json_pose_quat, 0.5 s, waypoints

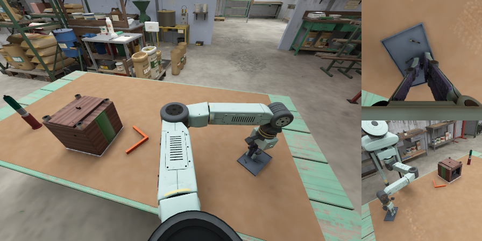R 671 -225 24, 0 0 -100, 86 51 0, 9. Base. Head 14 43. Camera 236 20 581, 71 17 -68, 24 -97 0
{"arm": {"position": [0.671, -0.225, 0.024], "rotation": [0.001, 0.496, 0.868, -0.001], "gripper": 0.009}, "base": [0.000, 0.000, 0.000], "head": [0.242, 0.751]}

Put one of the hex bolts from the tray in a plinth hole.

{"arm": {"position": [0.672, -0.225, 0.020], "gripper": 0.010}, "head": [0.239, 0.751]}
